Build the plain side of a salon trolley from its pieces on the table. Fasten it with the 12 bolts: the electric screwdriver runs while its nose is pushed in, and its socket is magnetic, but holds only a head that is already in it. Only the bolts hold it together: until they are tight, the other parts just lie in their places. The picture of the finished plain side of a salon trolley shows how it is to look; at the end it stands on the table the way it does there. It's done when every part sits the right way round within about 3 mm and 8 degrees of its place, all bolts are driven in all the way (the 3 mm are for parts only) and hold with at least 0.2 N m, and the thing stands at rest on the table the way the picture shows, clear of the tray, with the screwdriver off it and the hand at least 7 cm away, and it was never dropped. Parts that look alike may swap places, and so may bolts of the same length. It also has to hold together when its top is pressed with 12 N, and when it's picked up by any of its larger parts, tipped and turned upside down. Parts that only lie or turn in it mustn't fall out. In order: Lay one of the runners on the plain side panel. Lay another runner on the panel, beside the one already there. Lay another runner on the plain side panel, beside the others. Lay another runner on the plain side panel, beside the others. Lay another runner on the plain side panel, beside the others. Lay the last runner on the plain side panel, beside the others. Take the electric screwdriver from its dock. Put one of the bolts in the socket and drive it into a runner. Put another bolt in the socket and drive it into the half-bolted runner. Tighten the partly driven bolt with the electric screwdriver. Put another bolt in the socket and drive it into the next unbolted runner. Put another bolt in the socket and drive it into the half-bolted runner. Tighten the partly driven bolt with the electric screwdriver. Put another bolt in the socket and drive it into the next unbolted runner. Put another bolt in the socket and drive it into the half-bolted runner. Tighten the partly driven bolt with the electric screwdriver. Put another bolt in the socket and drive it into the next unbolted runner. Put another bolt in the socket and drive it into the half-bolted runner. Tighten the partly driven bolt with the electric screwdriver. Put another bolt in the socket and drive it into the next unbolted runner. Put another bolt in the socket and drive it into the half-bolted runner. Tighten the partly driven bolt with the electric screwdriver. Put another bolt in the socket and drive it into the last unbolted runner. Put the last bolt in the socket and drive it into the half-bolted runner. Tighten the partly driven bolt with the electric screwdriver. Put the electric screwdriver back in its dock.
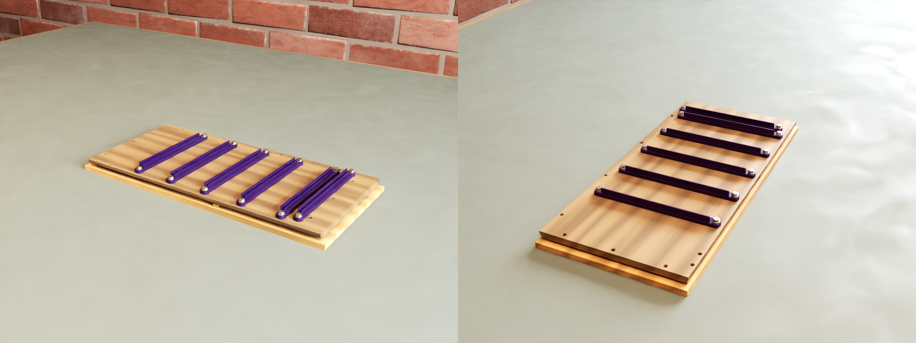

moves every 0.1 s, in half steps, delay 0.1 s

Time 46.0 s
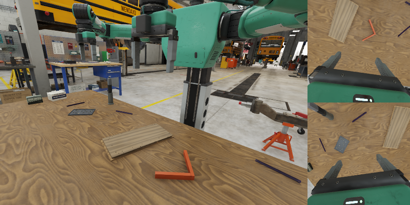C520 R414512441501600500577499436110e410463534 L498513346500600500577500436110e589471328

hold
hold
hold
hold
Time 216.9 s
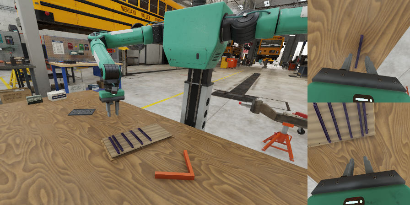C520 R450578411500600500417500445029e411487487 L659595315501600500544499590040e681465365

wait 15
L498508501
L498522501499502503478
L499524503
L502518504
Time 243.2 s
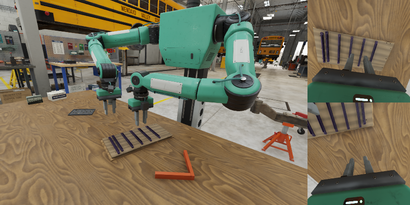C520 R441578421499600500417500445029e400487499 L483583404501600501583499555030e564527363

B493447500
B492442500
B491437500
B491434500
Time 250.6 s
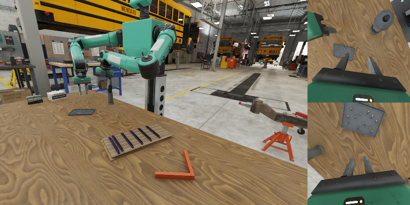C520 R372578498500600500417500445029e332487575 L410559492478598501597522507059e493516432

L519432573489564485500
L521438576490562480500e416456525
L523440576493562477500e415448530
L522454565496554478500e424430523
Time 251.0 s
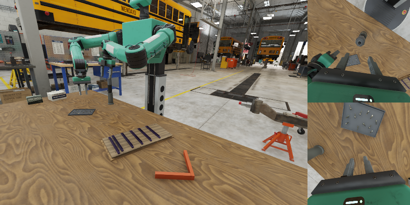C520 R372578498500600500417500445029e332487575 L414542510491600501588509454059e471502436

L516486539498532486500
L510510515499512494500
L506512504
hold
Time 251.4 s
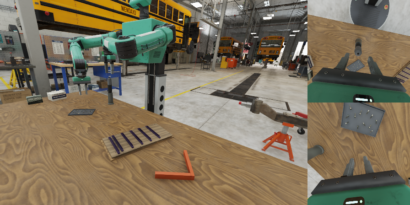C520 R372578498500600500417500445029e332487575 L417540517500600500577500436059e465497439

hold
hold
hold
hold
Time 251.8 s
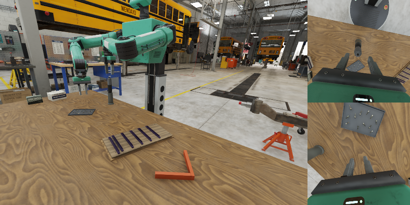C520 R372578498500600500417500445029e332487575 L417541517500600500577500436059e465497439

hold
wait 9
L502500499500494500500
L499508498500478500500
L499518498501466502500
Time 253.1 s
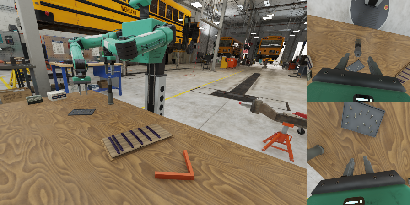C520 R372578498500600500417500445029e332487575 L417541517500600500578500438059e465497439

L499534498501462502500
L502546499500468500500
L502550499498482501500
L503552501498494501493
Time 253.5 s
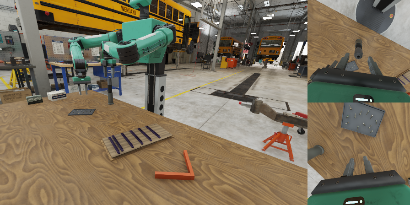C520 R372578498500600500417500445029e332487575 L416548516500600500592500460059e467503439

L504554500
L504552500500502500484
L503542501
L503530501501500502500
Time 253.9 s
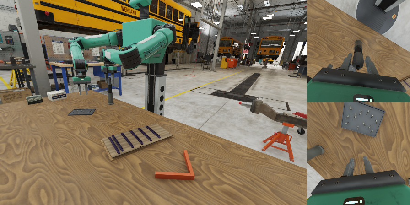C520 R372578498500600500417500445029e332487575 L416560516500600499592500462043e469508441

hold
L503502501500500500460
L503498501500500500460
L505500497500500500490
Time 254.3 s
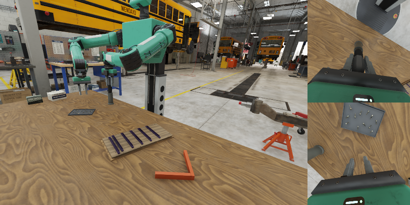C520 R372578498500600500417500445029e332487575 L416564517499600500592501462030e470510441

L505498497500500500490
L506498499499500498490
hold
hold
hold
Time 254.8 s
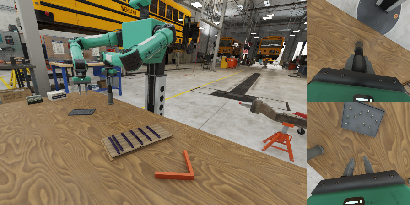C520 R371578498500600500417500445029e332487575 L416564516499600500592501462030e471510441

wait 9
L505486497
L505470497
L504444498
L501424502
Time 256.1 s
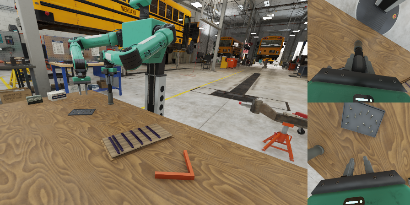C520 R372578498500600500417500445029e332487575 L416560516500600500592500462030e470509440

L501418502
L503418501
L503420501e483440488
L502428499e485432487
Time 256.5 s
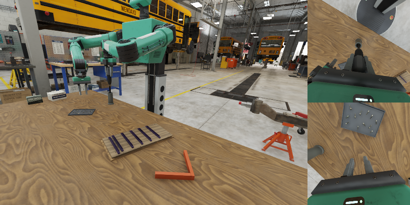C520 R372578498500600500417500445029e332487575 L416543516500600500592500462030e467500439

L502446499
L502466499
L493484490
L482494477
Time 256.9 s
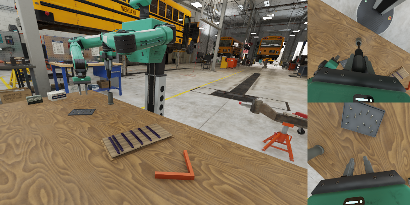C520 R372578498500600500417500445029e332487575 L416533516500600500592500462030e464490437

L470498461
L461498450
L469496459
L482496476
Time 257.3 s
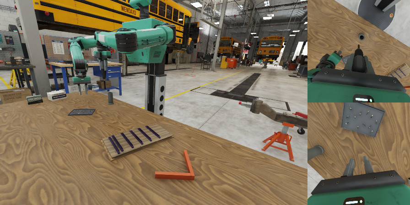C520 R372578498500600500417500445029e333487575 L408533507500600500592500462030e466488435

L493496490
hold
hold
hold
hold
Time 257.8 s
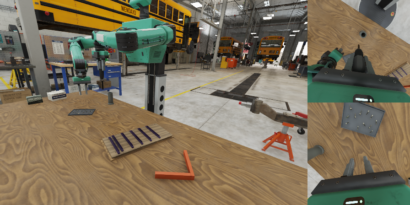C520 R372578498500600500417500445029e332487575 L406533505500600500592500462030e467488435

hold
B500502500
B501508500
B502517500
B504526500
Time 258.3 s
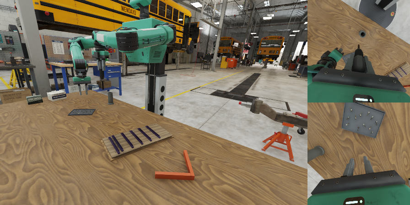C520 R373578497500600500417500445029e334487574 L407533504500600499592500462030e468488434

B505535500
B506542500
B507549500
B508555500
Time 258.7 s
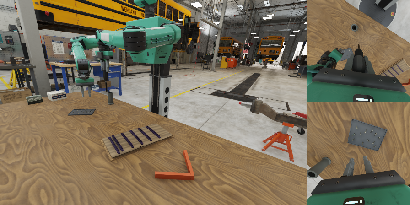C520 R384578484500600500417500445029e343487562 L419533490500600500592500462030e478488422

B508560500
L504498498 B509564500
B509566500
B509567500
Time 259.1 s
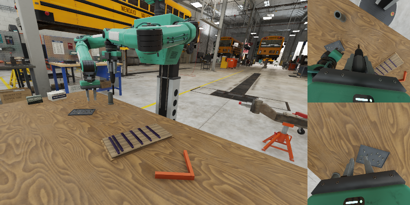C520 R405578461500600500417500445029e366487537 L440533467500600500592500462030e500488397

B509567500
B509567500
B509564500
B509561501
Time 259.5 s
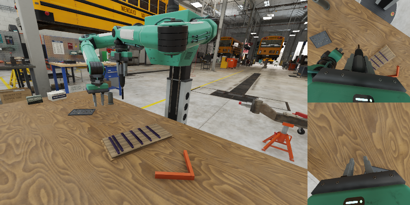C520 R423578442500600500417500445029e381487521 L457533448500600500592500462030e515488381

B508556501
B507550500
B506543500
B505535500
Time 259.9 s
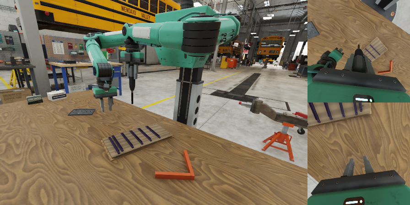C520 R441578422499600500417500445029e401487499 L475533428499600500593500462030e535488359

B504528500
B502519500
B501510500
hold
